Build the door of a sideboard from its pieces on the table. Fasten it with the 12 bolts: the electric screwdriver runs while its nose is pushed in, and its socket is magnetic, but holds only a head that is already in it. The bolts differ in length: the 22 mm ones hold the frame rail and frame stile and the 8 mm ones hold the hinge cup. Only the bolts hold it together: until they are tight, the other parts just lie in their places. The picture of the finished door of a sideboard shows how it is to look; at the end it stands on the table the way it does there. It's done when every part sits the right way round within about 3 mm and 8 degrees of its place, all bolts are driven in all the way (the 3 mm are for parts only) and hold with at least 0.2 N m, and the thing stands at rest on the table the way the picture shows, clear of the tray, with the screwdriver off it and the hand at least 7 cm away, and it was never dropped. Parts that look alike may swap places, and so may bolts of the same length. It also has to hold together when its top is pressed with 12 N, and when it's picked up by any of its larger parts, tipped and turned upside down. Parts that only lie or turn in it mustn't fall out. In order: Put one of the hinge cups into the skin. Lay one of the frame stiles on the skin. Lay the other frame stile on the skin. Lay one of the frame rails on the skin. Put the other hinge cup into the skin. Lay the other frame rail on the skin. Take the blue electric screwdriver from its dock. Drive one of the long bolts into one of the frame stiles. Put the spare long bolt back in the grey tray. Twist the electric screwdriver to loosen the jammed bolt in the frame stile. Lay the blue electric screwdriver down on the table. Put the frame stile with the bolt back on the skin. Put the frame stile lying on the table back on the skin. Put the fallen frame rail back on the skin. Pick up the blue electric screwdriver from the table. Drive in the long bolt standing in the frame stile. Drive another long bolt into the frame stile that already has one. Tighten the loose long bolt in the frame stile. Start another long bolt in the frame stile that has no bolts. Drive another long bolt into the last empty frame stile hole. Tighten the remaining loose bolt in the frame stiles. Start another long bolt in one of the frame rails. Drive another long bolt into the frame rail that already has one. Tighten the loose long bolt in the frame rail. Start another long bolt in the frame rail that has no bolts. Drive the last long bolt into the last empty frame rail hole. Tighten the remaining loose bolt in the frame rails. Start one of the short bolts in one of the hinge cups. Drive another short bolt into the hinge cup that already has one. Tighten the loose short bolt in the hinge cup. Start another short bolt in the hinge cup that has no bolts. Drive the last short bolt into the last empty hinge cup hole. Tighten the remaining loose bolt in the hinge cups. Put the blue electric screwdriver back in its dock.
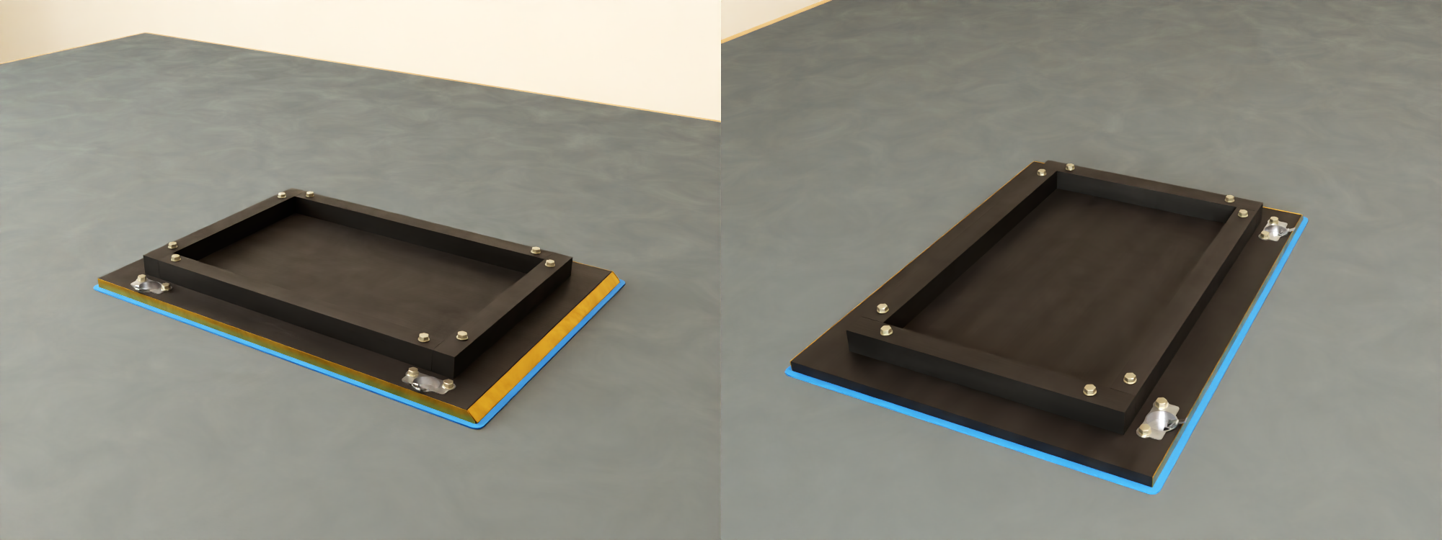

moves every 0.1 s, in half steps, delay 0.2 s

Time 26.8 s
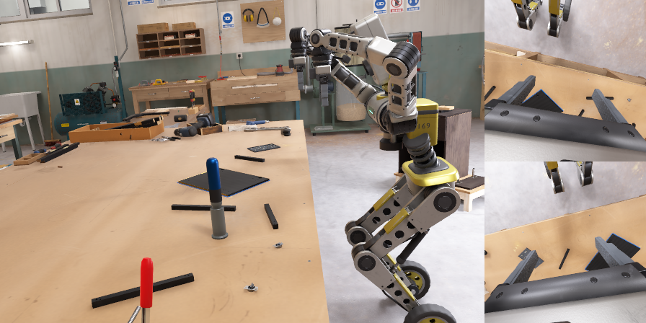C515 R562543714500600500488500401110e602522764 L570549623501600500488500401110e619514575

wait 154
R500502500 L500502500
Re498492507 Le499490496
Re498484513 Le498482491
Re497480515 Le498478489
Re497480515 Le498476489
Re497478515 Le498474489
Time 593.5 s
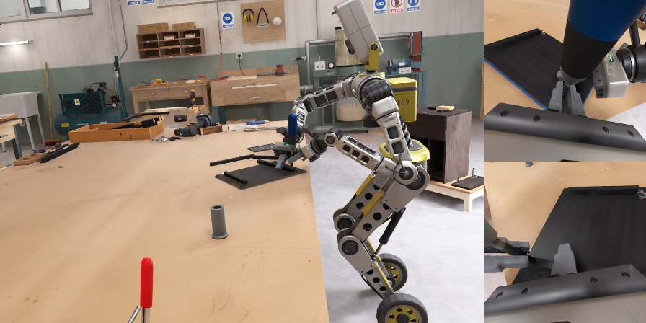C515 R530621678454557432417500556000e574572782 L542612674428550548554497584011e640617620

hold
hold
hold
hold
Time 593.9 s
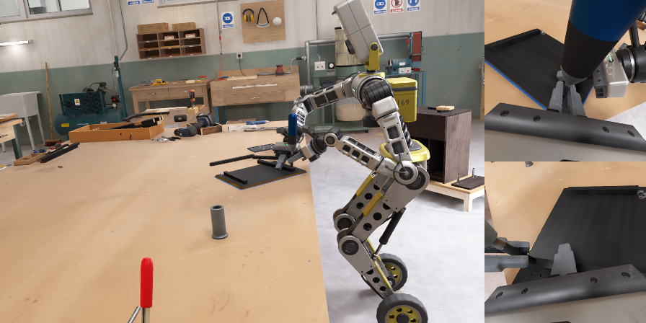C515 R530621678454557432417500556000e574572782 L542612674428549549555497584011e640617620

hold
hold
hold
hold
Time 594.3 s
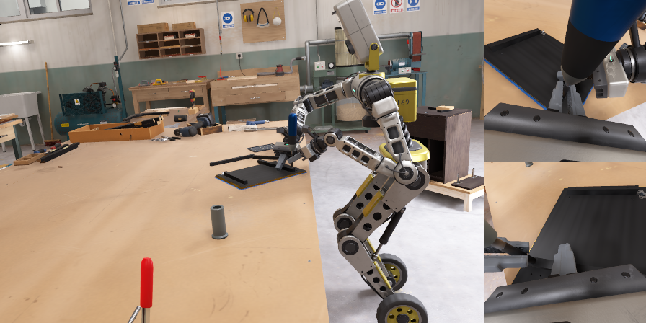C515 R530621678454557432417500556000e574572782 L542612674428549549554497584011e640617620

hold
hold
hold
hold
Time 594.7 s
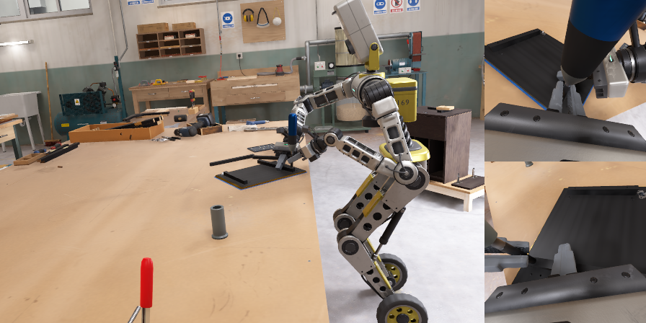C515 R530621678454557432417500556000e574572782 L542612674428549549555497584011e640617620

hold
hold
hold
hold
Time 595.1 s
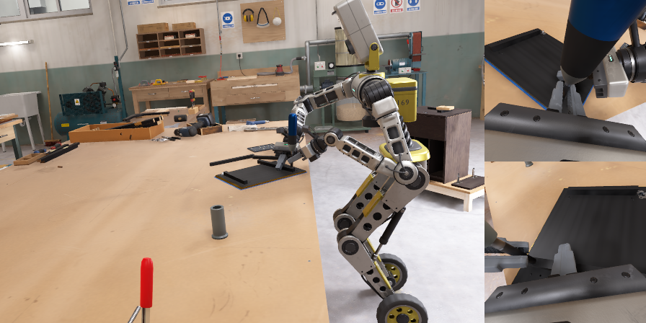C515 R530621678454557432417500556000e574572782 L542612674427550547554498584011e640617621

L497508487493498501515
L495508488493500501513
hold
hold
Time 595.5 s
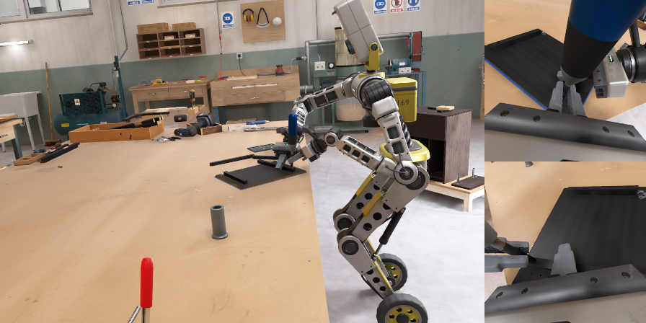C515 R530621678454557432417500556000e574572782 L542612673427549548554498584019e640617620

hold
L498504504500522500500
L500506506500550500500e446466401
L500504506500564497500
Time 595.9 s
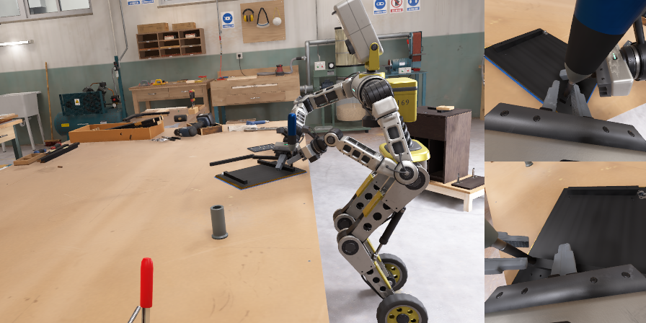C515 R529621677454558432417499556000e574572782 L542612672427550547554500584024e640617620

L500504506500568497500
R502542509 L500502503500568500500e419448428
L502502499500568500500
L503500500502568499500
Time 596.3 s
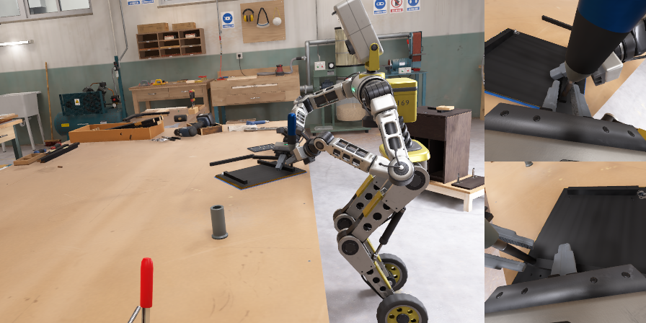C515 R529621678454558432417500556000e574572782 L542613674453551572584500555024e626608598

L501500502502568499500e413490507
L501500502502568499500
L503500500502568499500
L503500497500568500500
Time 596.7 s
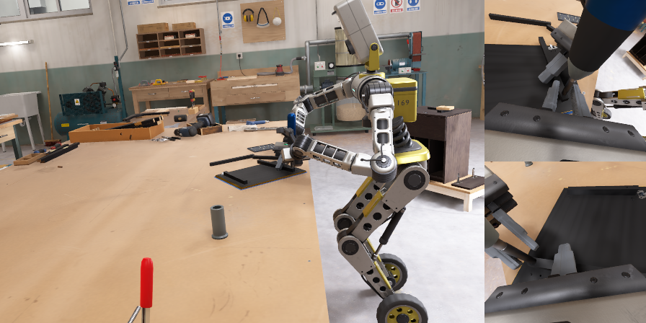C515 R529621678454558433417500556000e573572782 L543613674487551585599500515024e609602594

L502500499500568500500
L502502499500568500500
L502502499500566500500e413466543
L500502497497544500500
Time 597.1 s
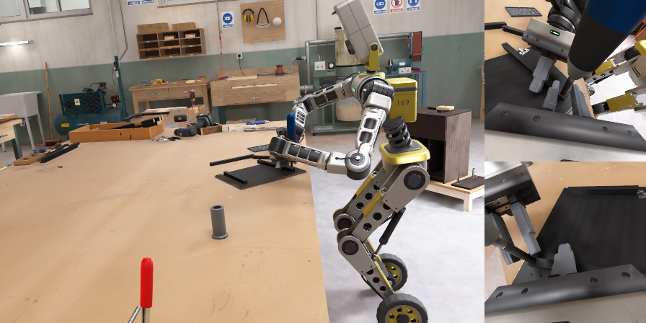C515 R530621677454558433417500556000e573572782 L544612673535550579591500459024e589600601

L497502497497518500476
hold
hold
hold
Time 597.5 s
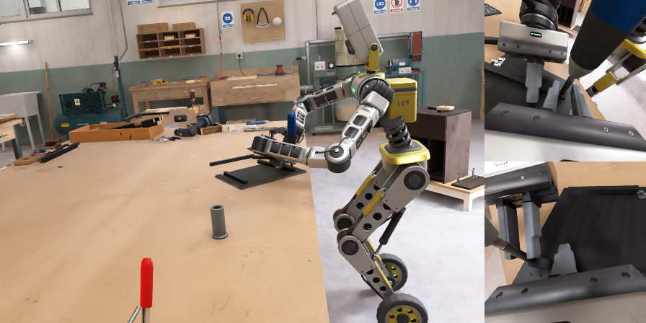C515 R530621678454558433417500556000e573572782 L544612673559550563573500432012e577595608

L500502497499496498500
L500502500497480497500e520488462
L500502500496458495500
L500502500498446494500
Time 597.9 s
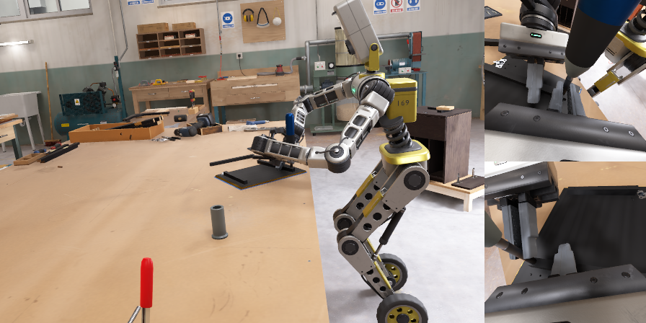C515 R529621678454558433417500556000e573572782 L544612673557550565574502433011e577595607

L498500501498440494500
L497500500498440494500
L496500498498440494500
L496500498498442494500
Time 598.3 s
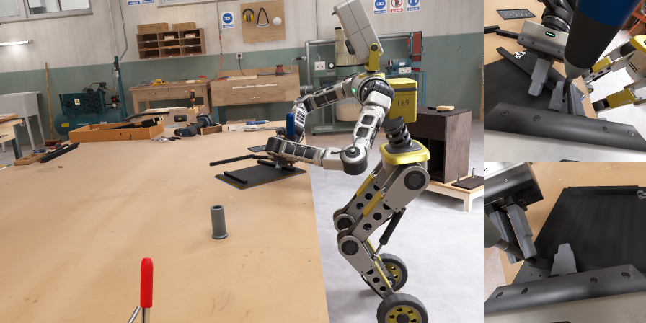C515 R529621678454558433417499556000e573572782 L544612674530550581593503464011e590594595

L495500497498444494500
L495498497499442493500
L495498497500438494500e552468468
L495498494500442494500
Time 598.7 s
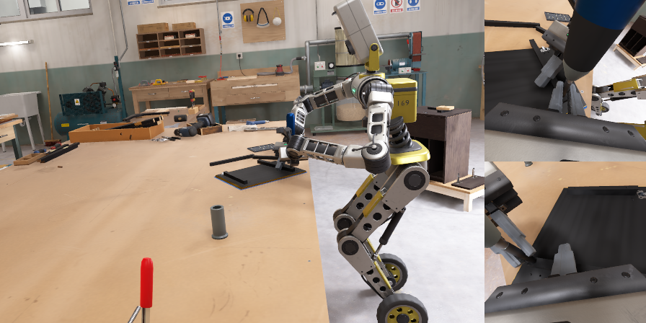C515 R529621678454558433417499556000e573572782 L543612675494551586600502506011e604590584

L497498497502448496500e543506497
L497498500503448497500e557556530
L499498498505446496500
L497496497503454495500
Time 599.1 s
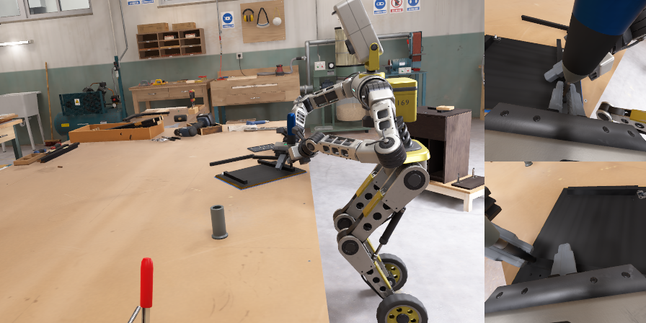C515 R529621678454558433417500556000e573572782 L543612675459551575588502547010e614587580

L499496496503474495500
hold
L500498497505500496500
hold
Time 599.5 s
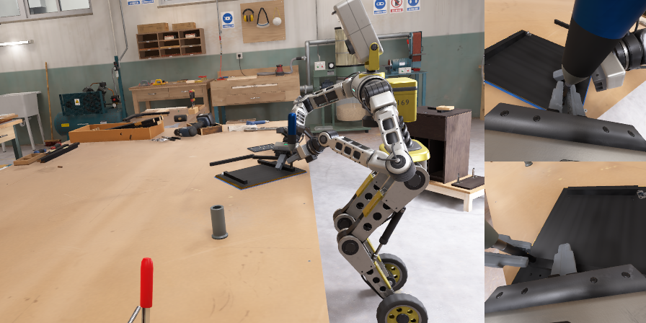C515 R529621678454558433417500556000e573572782 L542612674438551560570502571011e625602592

hold
hold
hold
hold
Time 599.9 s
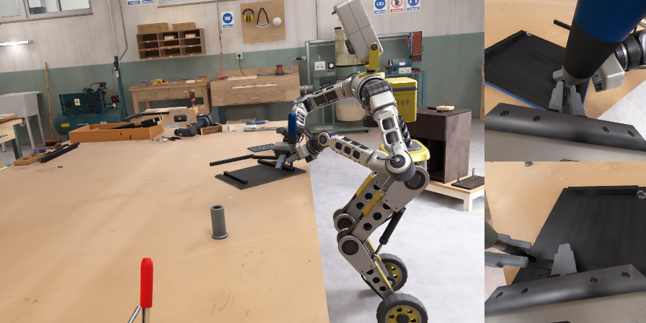C515 R529621678454558433417500556000e574572782 L542612674438550560570502571011e625602592

hold
hold
hold
L502500496503500495514
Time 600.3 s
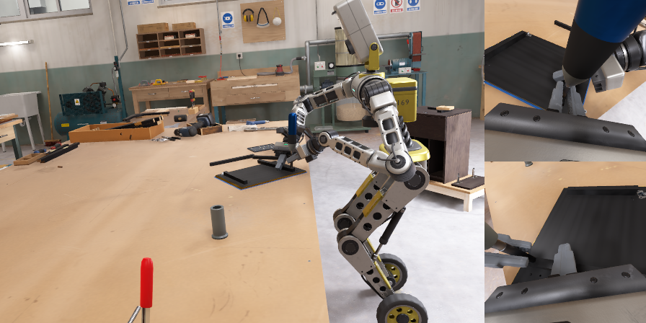C515 R529621678454558433417500556000e574572782 L542612675438550560571501571011e625602592

hold
hold
hold
hold
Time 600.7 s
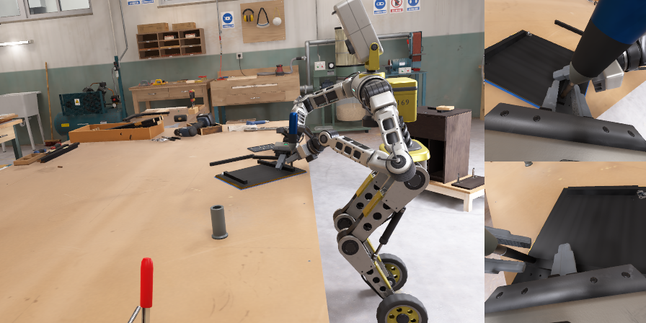C515 R529621678454558433417499556000e574572782 L542611674438551560570501572025e626602592

L498504501500518500500
L500506503500542500500
L497506500500554500500e418384420
L495506494500552500500e430412450
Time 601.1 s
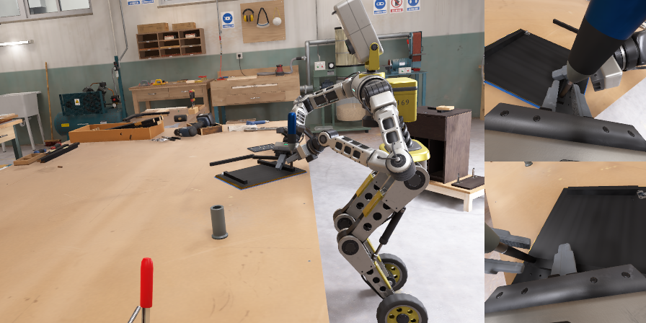C515 R529621678454558433417499556000e574572782 L543612674441551563573500568025e624599589

L493506492500548500500e457472490
L499502498502554499500
R502542509 L501500502502564499500
L503500503502570499500
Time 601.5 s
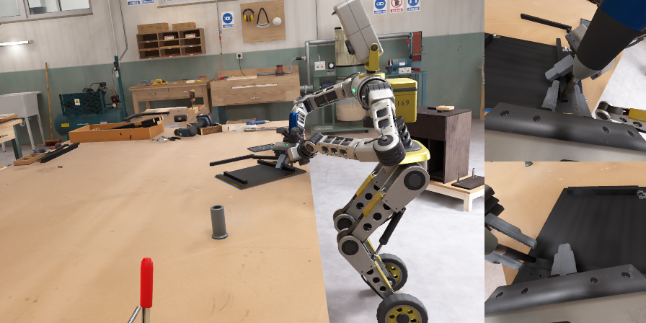C515 R529621678454558433417499556000e573572782 L542613674465551578591500541025e611583579

L504500502500570500500
L503500500500570500500
L503502500500570500500
L503502500500570500500
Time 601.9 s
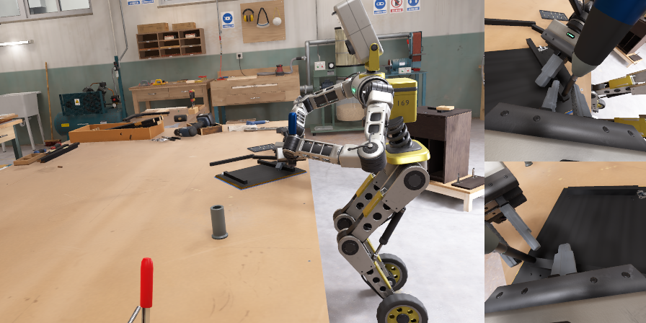C515 R529621678454558433417500556000e573572782 L543612674509550586599500489025e598590587

L503502497499570498500
L502502496499554498500
L500502497499528498500
L500504497498508501475
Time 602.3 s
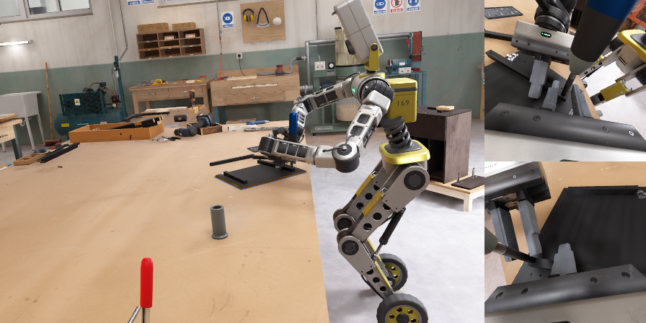C515 R529621678454558433417499556000e573572782 L544612674550550571581500442025e579592602

hold
L497502500500498500500
hold
L500502503500486497500
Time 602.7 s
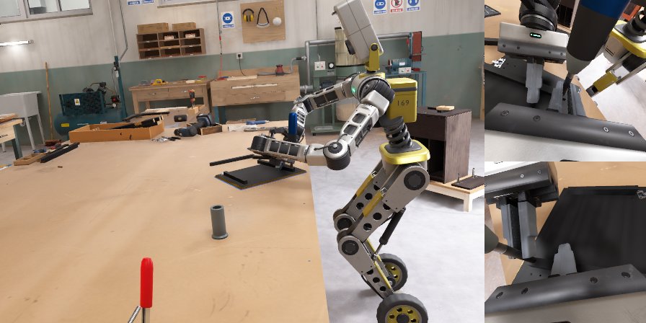C515 R529621678454558433417500556000e573572782 L544612673558551563573501432011e575591605

L500502506500464497500
L497502505500446497500e561498439
L495500507500440497500
L494500508500438497500
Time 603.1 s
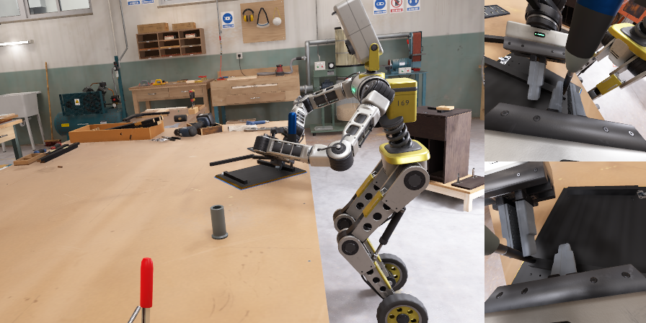C515 R529621678454558433417499556000e573572782 L544612673554551567578501437011e579592601

L492500509502436499500
L491500508503438497500
L490500506502436499500
L488500505500436497500
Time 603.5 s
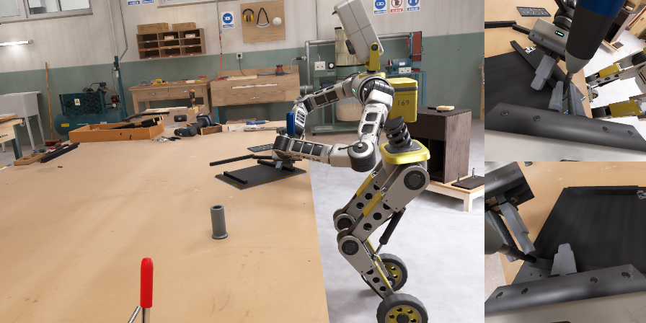C515 R529621678454558433417499556000e574572782 L544612673517551584598500480011e594589588

L487500501500436497500
L487500501502442496500
L487498501503450497500e522488489
L489498502506456495500e537542513
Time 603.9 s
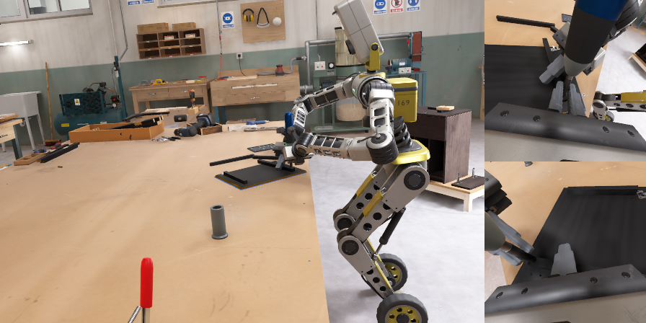C515 R529621678454558433417499556000e573572782 L543612674478551583597502525011e607580578

L490498504505452496500e563600546
L489498502506448495500e575626575
L487498501507460496500
L489498499
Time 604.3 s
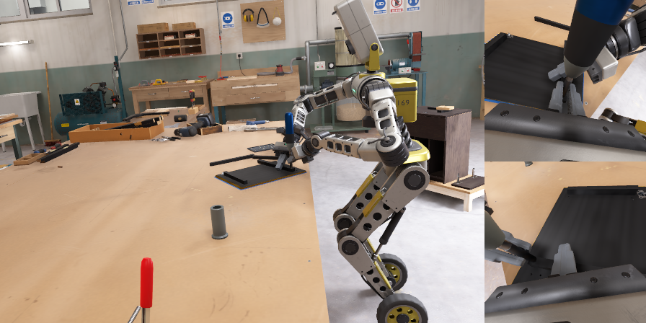C515 R530621678454558433417499556000e573572782 L543612674449552569582503558010e616588581

hold
hold
hold
hold
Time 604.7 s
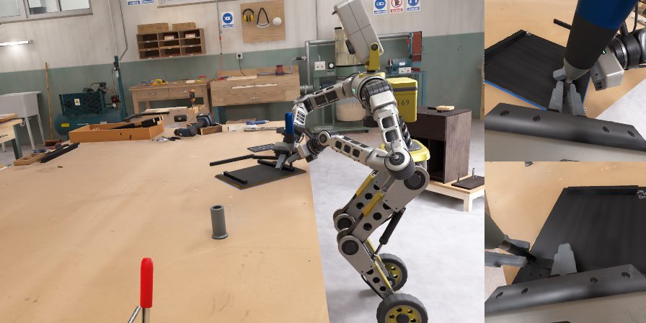C515 R529621678454558433417499556000e573572782 L542612674439551560571502571011e623599589

L490498498502492499500
hold
hold
L490500498
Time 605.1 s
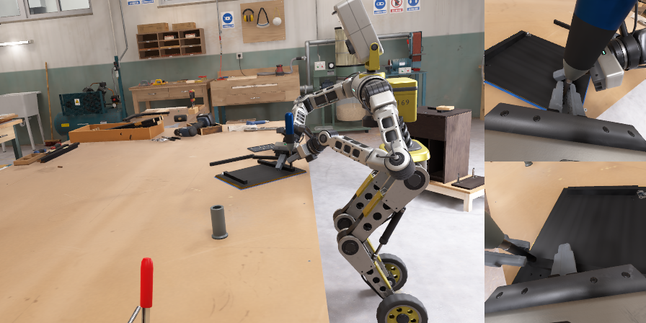C515 R529621678454558433417499556000e573572782 L542611674438551560571503571010e623599589

L492500499507500496500
hold
L490500498505498496514
hold
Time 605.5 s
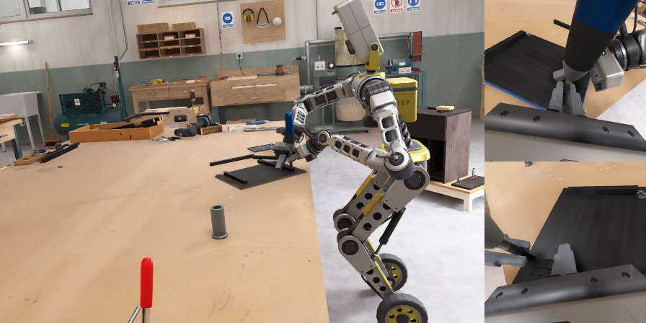C515 R529621678454558433417500556000e573572782 L542611674438551560571502571010e623599589

hold
hold
L500504503502510499500
L501506504500532500500
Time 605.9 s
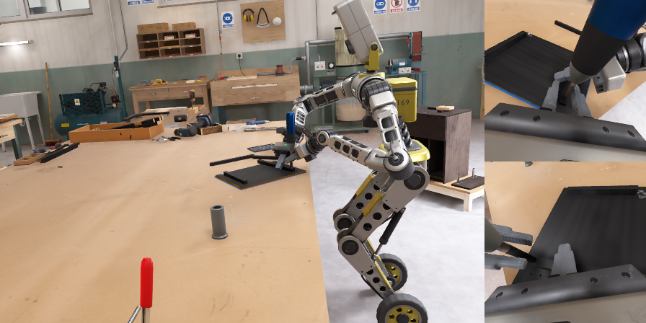C515 R529621678454558433417500556000e573572782 L541611674438551560570501571024e623599589

L503508503500550500500e426386427
L502508499500552497500
L498506494500546497500e443422470
L496504495500544500500
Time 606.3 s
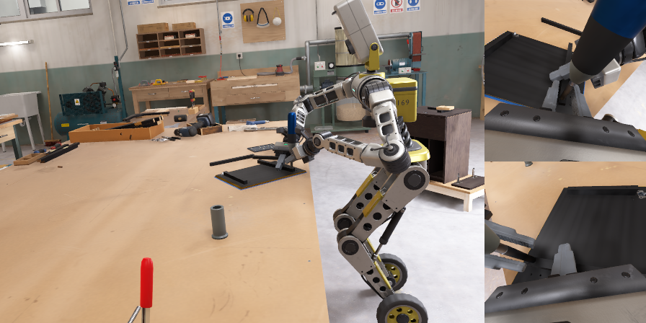C515 R529621678454558433417499556000e574572782 L542612675452551572583500555024e615587581

L499504498500552500500
L503504500502564499500
L504500502503570500500
L504500502501570502500
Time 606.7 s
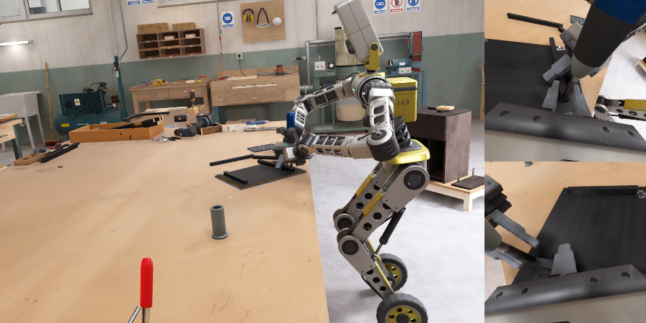C515 R529621678454558433417500556000e574572782 L542613674480551583597500523025e605580579

L504500502500570500500
L503500500499570498500
L502502499499570498500
L503502497499568498500
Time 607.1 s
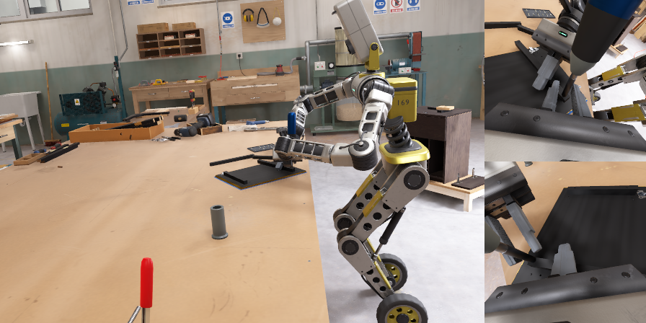C515 R529621678454558433417499556000e574572782 L543612674523550583596500473024e591589590

L502502496499548498500
L499502498500520500476
hold
hold
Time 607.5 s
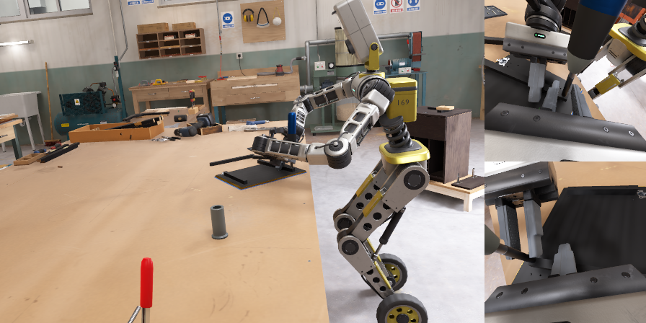C515 R529621678454558433417500556000e574572782 L544612674558550565575500433024e575589604

hold
L497502503
L498502504
L500502506500498500500
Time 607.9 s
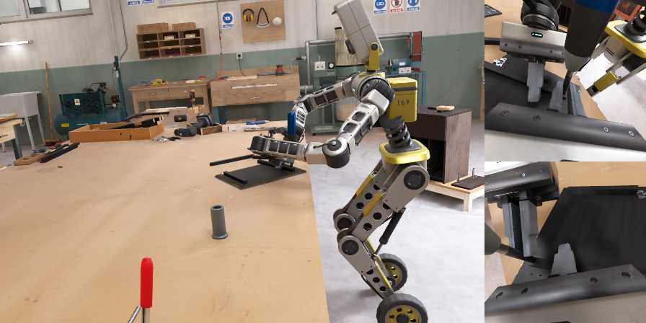C515 R529621678454558433417499556000e574572782 L544612673559550563573500432011e575589604

L500502506500480500500
L498502507502456499500
L497502508502440499500
L494500508502438499500
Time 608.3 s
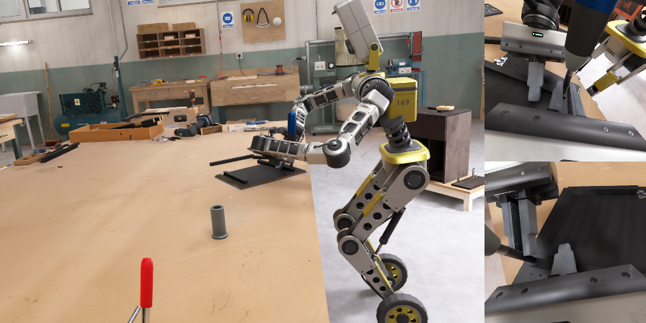C515 R529621678454558433417500556000e574572782 L543612673556551566576500435011e576589603

L494500508502438499500
L492500507502438499500
L490500506502438499500
L487500506503438500500
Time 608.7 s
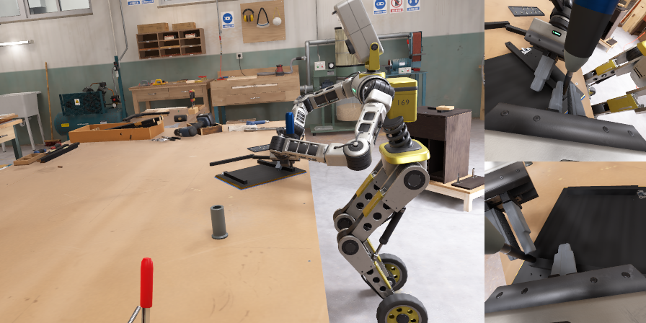C515 R529621678454558433417499556000e574572782 L543612673523551583596500473011e591588589

L485500505501436502500
L486500502500436500500
L484498500501444502500
L486498502503452503500e519488489
